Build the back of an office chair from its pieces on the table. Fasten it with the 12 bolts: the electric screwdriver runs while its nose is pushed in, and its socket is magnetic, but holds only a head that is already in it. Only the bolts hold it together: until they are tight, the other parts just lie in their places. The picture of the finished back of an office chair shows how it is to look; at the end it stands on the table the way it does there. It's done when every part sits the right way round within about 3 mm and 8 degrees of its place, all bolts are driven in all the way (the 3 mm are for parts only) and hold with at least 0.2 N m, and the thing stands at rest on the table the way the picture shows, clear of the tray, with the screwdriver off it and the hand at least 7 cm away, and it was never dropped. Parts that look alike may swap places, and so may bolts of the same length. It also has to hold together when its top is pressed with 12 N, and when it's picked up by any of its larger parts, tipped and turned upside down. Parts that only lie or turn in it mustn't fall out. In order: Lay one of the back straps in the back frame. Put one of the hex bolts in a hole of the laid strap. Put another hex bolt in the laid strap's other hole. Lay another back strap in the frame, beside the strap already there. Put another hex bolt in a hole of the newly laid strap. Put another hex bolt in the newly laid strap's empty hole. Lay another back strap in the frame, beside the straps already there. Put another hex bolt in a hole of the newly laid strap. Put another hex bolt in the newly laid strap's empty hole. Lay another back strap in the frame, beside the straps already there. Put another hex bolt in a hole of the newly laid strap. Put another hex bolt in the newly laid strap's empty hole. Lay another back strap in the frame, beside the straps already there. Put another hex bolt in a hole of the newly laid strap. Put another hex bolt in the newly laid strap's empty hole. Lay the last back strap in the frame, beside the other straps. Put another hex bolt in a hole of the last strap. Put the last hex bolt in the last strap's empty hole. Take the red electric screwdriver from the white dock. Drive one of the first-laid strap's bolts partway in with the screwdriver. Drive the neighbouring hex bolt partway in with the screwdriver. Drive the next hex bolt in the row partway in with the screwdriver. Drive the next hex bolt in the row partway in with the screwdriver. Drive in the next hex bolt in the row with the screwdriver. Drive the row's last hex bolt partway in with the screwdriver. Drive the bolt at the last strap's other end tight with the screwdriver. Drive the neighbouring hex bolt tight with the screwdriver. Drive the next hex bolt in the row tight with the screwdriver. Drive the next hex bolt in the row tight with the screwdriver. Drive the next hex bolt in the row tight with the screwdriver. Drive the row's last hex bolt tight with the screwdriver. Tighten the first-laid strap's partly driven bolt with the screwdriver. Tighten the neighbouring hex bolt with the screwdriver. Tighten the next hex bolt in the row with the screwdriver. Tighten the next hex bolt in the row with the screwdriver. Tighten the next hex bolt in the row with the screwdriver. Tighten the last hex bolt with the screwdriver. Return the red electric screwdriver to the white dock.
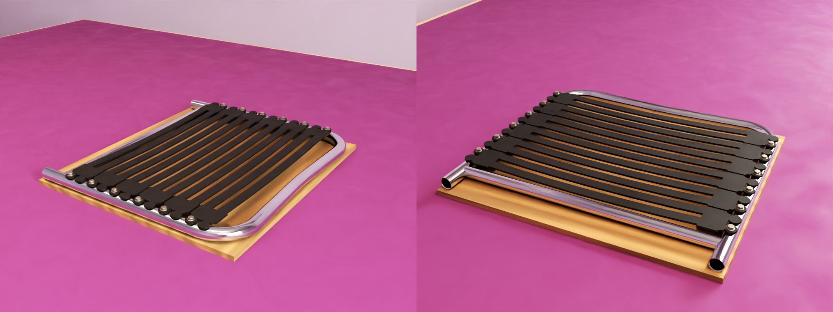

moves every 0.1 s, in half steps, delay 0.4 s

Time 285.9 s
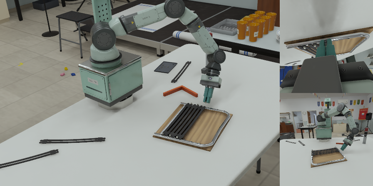C528 R566741664470580448587500450006e533631709

hold
hold
hold
hold
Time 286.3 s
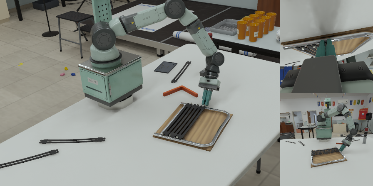C528 R564743662470580448587500450006e534631707

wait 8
R500502500
R500504500
R500506500
hold
hold
hold
hold
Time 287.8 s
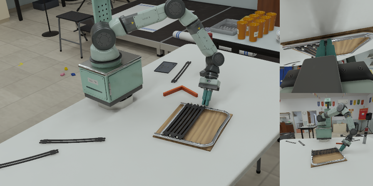C528 R564743662470580448587500450006e534632707

hold
hold
hold
hold
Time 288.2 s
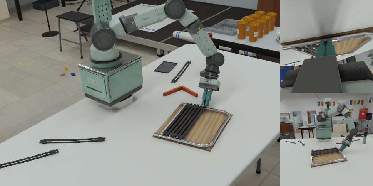C528 R564744662470580448587500450006e534632707

hold
hold
hold
hold
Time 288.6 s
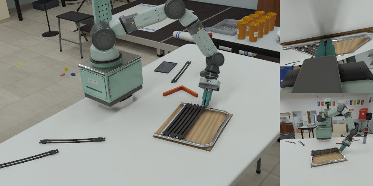C528 R564744662470580448587500450006e534632707

hold
hold
R500500500500500500500
R500496502
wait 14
R500504500
R500508500
hold
hold
hold
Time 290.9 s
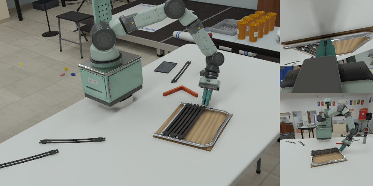C528 R564743662470580448587500450006e534631708

hold
hold
hold
hold
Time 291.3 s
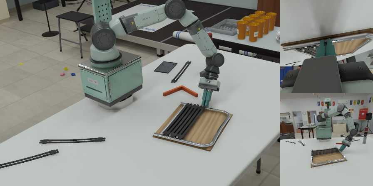C528 R564744662470580448587500450006e534632708

hold
hold
hold
hold
hold
R500500500500500500505
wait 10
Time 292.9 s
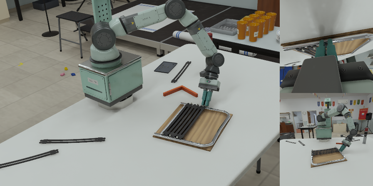C528 R564744662470580448587500450011e534632708

hold
hold
hold
hold
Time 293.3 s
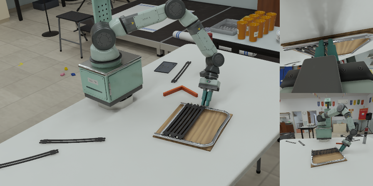C528 R564744662470580448587500450011e534632708

hold
hold
hold
hold
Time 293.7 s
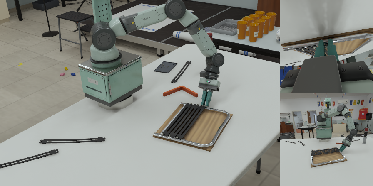C528 R564744662470580448587500450011e534632708

hold
hold
hold
hold
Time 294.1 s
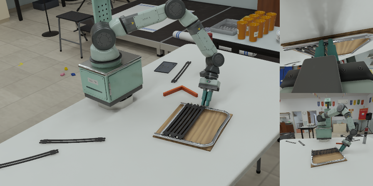C528 R564744662470580448587500450011e534632708

hold
hold
hold
hold
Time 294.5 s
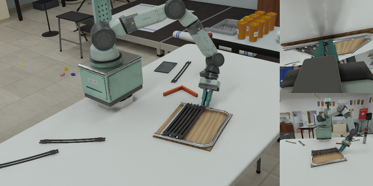C528 R564744662470580448587500450011e534632708

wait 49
R500496500
R498490500
R495480495502502500500
R485472490504504501500
R468468481508508503500
R454466471514512504500
R439468461520516503539
R425474457524520503500
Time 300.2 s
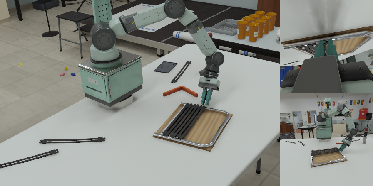C528 R563741661470581449586500449011e533628706

R416480454526522502500
R411486455526522500500
R409490455525522497500
R406494454523522495500
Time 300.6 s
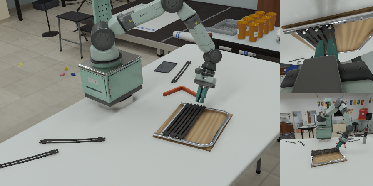C528 R552734654464585461581508442011e529617694

R405498456521524491500e451464416
R407500458518524488500
R405500458516522488500
R408498463514522486500
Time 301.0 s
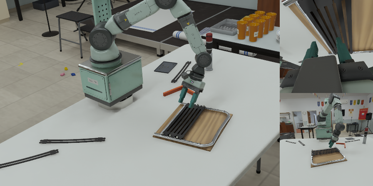C528 R533732645460590484571519432050e521607674

R406500462512522486500
R406502462508522485500
R406502464506522485500
R406498466504522484500
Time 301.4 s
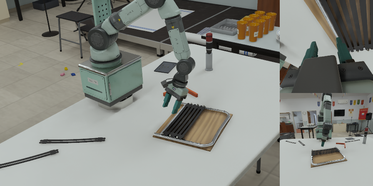C528 R513732636467594502561523424050e508601656

R401498470502524484500
R399500473498524486500
R398500475496524487500
R403502474496524487500
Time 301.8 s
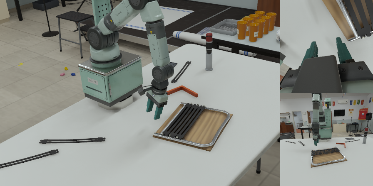C528 R496732629477597511552522417050e495598644

R397500473493524489500
R400498478493524493500
R400494480493524495500
R398492481491526495500
